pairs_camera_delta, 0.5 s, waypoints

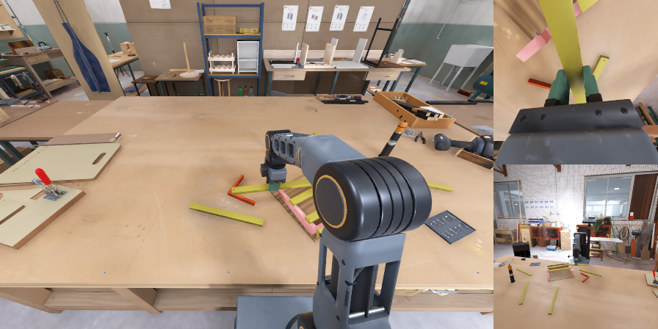R 96 74 667, -1 77 64, 15 64 -76, 26. Base. Camera 1382, 0 -76 -65

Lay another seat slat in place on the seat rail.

position x=+118 y=-57 z=+41 rotation rx=+0.1 ry=-11.4 rz=-9.6 grip=-26 | base forward=+0 left=+0 turn_left=+0.0
